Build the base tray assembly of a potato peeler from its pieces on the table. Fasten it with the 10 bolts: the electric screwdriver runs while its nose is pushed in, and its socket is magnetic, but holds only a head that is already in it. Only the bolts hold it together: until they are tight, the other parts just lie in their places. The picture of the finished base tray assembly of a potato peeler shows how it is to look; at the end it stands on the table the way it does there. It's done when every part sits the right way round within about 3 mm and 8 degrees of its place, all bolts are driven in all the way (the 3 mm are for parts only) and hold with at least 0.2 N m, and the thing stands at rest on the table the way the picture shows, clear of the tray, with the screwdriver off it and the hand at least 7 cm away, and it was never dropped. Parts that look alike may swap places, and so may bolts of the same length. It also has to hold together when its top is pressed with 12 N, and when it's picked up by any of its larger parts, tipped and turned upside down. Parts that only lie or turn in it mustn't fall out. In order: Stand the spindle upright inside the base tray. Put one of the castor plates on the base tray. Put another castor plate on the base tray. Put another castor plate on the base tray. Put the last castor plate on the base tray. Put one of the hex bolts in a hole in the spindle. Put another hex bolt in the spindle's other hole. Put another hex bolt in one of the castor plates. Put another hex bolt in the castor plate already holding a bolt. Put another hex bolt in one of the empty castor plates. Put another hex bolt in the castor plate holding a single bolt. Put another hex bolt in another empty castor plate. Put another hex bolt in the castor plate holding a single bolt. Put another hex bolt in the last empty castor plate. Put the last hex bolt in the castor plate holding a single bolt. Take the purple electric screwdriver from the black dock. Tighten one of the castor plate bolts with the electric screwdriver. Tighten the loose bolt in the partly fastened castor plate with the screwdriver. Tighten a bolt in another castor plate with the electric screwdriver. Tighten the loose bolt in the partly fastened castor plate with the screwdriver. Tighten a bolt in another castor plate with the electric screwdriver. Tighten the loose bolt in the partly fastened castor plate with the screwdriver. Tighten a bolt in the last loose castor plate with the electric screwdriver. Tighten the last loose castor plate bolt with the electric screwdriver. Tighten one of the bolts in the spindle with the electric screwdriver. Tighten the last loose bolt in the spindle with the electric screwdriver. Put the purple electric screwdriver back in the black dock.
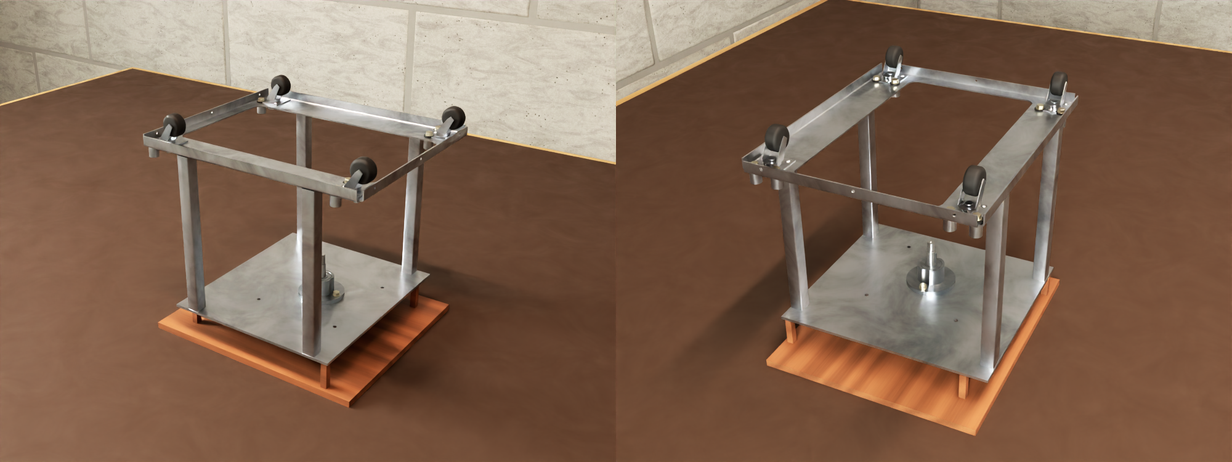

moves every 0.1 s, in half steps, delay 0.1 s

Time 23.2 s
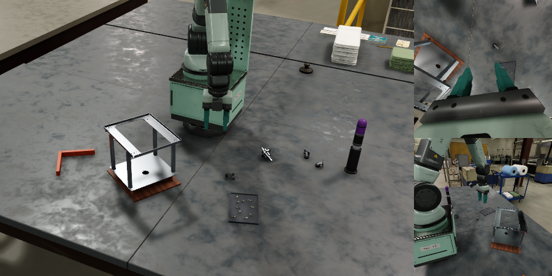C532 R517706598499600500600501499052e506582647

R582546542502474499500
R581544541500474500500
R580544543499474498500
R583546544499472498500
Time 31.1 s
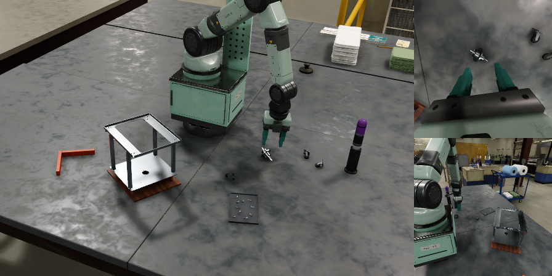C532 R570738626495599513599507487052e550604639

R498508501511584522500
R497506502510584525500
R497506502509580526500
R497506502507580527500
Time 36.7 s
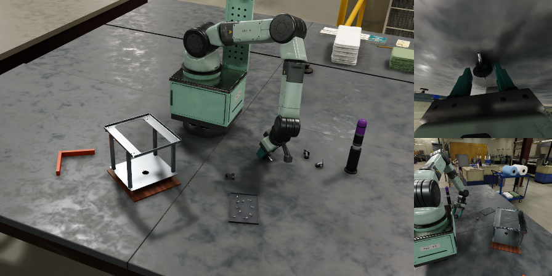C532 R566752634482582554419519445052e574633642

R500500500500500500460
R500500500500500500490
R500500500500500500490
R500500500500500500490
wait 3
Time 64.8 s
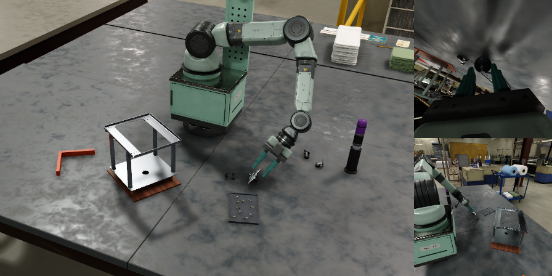C532 R555748595438571467577547458036e588643666

R492512496
R492512496500498500500
R492510496
R493508497
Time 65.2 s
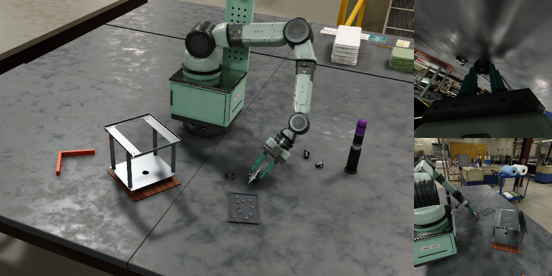C532 R554750594439571466578547459029e589644665

hold
R499502498
R500500500500498500471
hold
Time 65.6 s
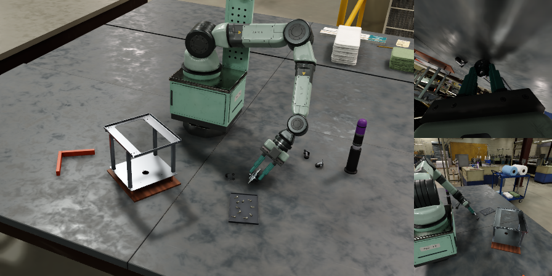C532 R553751594439571466578547459029e588645665

R500500500
hold
hold
hold
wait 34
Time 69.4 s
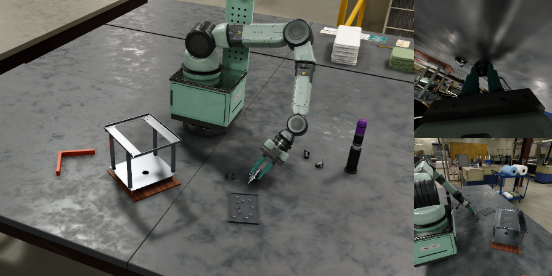C532 R552751594439571466578548460023e589645665

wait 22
R500494500
R500486500
R496472501503500500500
R486458500507500500500
R469444498516500498500
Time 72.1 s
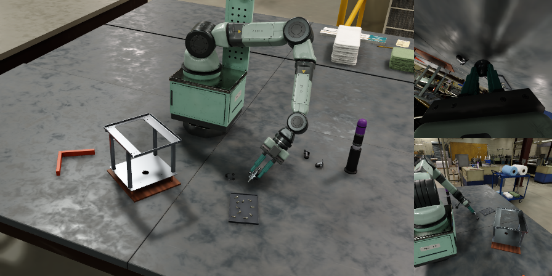C532 R552748594439572466578548460023e588643665

R453436497524500500500
R438432495533498501500
R429432497538496498500
R420428495538494495500
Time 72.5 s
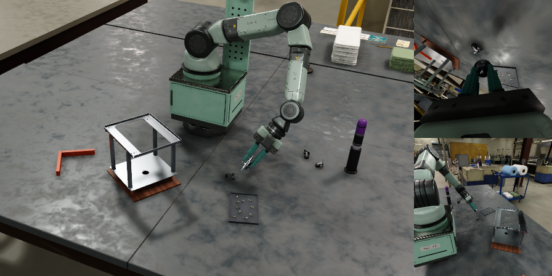C532 R543736593440577478579553469023e579626656

R422430494537494493500
R422430494535492490500
R423430496535492487500
R426432496531490485500
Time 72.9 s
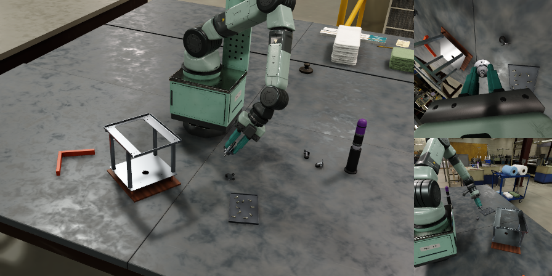C532 R529723593444583495582555486023e558607644

R423430496528488485500
R423430496524486483500
R423432496523486481500
R418440495522484479500
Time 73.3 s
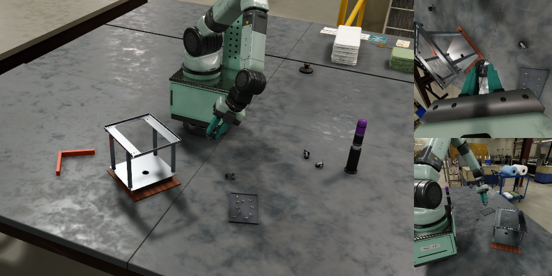C532 R511706592455589511589544506023e537594641

R416454496518480477500
R408468495517478476500
R405482494514476475500
R402492494510474476500
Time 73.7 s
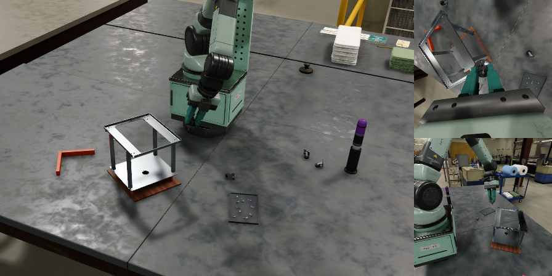C532 R493696591469593519593527524023e518587641

R399494496507472475500e431498493
R397496497504470478500
R404498497500470480500
R414504497500474483500
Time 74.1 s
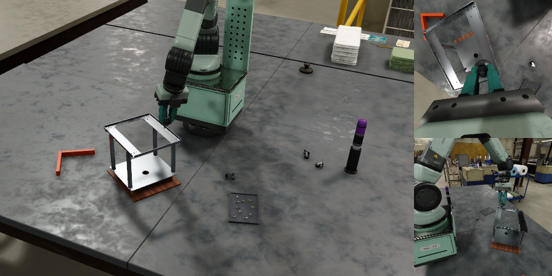C532 R471695590482596519590508544023e503587639

R432508497499480488500
R459512497500486493500
R482512498
R493510500
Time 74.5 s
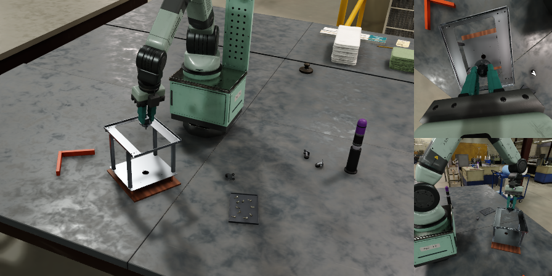C532 R457696590489598517582500557023e492588638

hold
hold
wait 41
R500502500
R500510500
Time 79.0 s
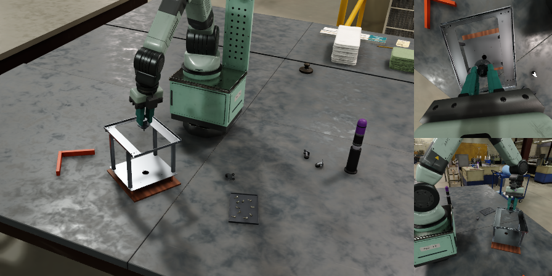C532 R456698590489598517582500557023e491589637

R500524500
R502542499
R500558497498500501500
R499570498
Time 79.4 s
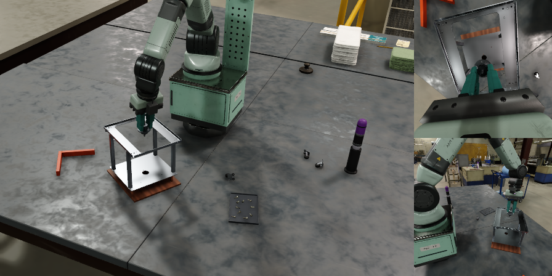C532 R456703590489598517582500557023e491591635

R500574500
R500576500
R502576499
R502576499
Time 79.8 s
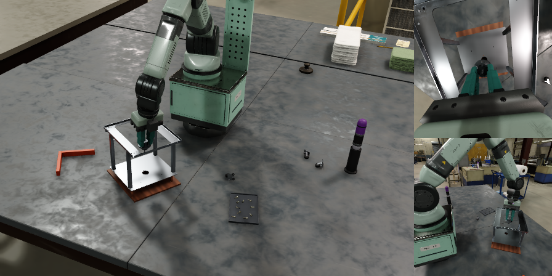C532 R456718590488598516582500557023e489599627

R499574498
R497568500
R500558500
R500544500
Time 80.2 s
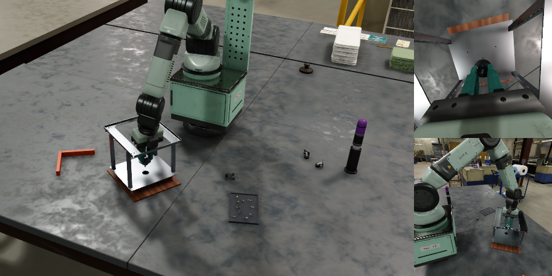C532 R456735590488598516582500557023e486609619

R500534500e500526483
R500522500
R500514500
hold
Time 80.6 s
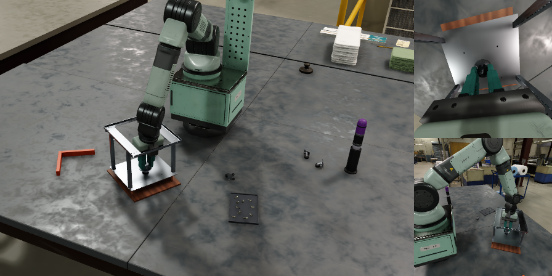C532 R456742590488598516582500557023e486614615

hold
hold
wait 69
R500500500499500498500
R503500500497500495500
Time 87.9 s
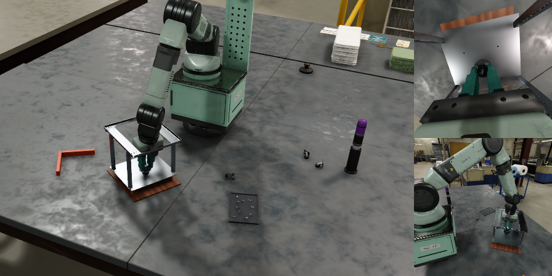C532 R456742589488598516582500557023e486615615

R503500500494498495500
R503500500491498494500
R500502500491500494500
hold
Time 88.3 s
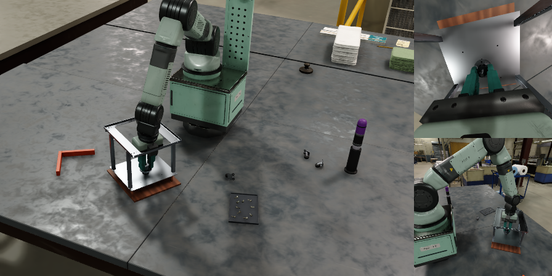C532 R456743590492599511582500558023e482613617

R500502500
R500502500
R500502500
R500502500
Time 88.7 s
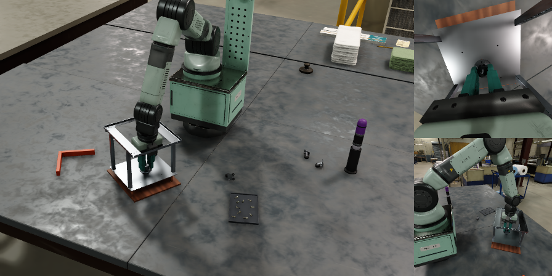C532 R457743590493599510582500558023e480613617

hold
R500502500
hold
R500502500
R500500500
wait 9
R500502503
hold
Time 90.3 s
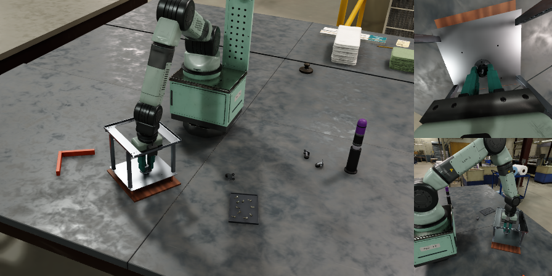C532 R456744590493599509582500558023e480614617

hold
R498502501
hold
R500502503
hold
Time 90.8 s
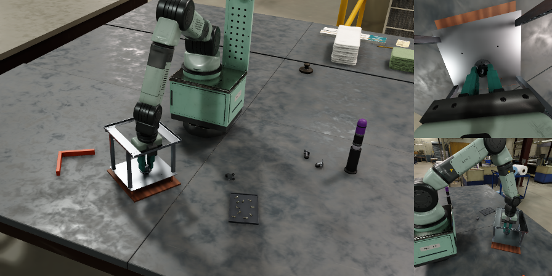C532 R456744590493599510582500558023e480614617

R498502501
hold
hold
hold
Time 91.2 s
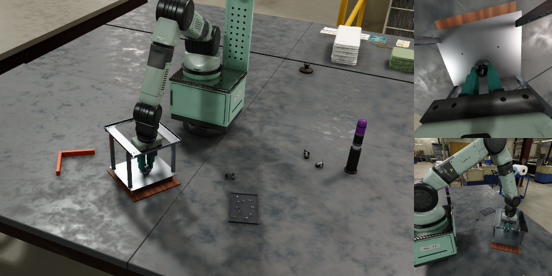C532 R456744590493599509582500558023e480614617

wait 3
Re480498507
hold
R500500500502500499500
R500504500506500498500
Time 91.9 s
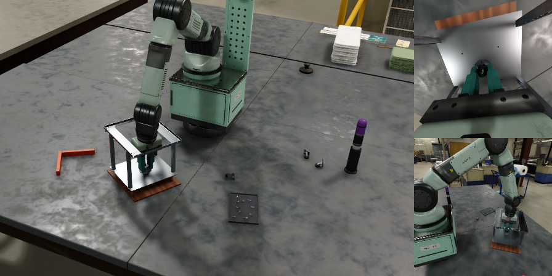C532 R456744590493599510582500558023e477614618

R500506500508500501500
R502506499510500507500
R503506500510500510500
R501506502504500509500
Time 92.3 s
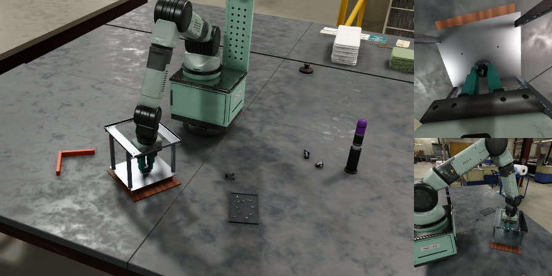C532 R456744590493599514582498558023e479615616

R501506502500500507500
R501504502497500502500
R500502503496500498500
R500502503495500496500
